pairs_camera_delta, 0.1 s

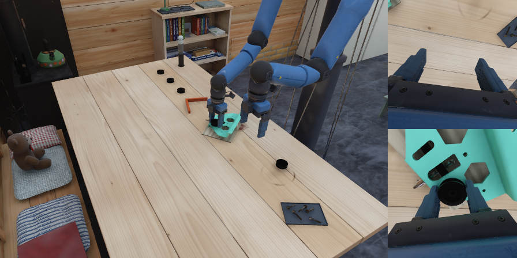R 112 -34 1468, -1 81 59, 67 44 -60, 50. L 219 -9 1089, -1 80 59, 48 53 -70, 94. Base. Camera 891, 1 -80 -60

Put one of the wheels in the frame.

R: position x=+3 y=-1 z=+2 rotation rx=+0.3 ry=+0.2 rz=-0.2 grip=-10 | L: position x=+0 y=+0 z=+0
